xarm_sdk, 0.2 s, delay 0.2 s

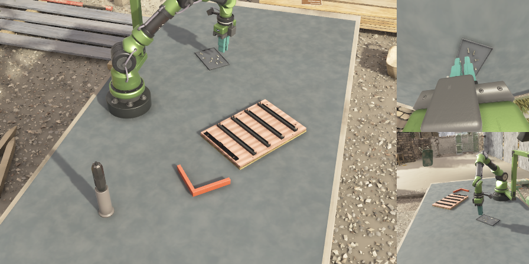R 269 386 66, -5 1 -100, -35 -94 1, 10. Camera 716 -1380 1203, -23 71 -66, 96 29 -2
arm.set_servo_cartesian([269.1, 386.3, 66.3, 179.3, 3.0, -20.5])
arm.set_gripper_position(94)

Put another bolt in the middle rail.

arm.set_servo_cartesian([256.9, 404.8, 40.1, 179.7, 0.2, -28.1])
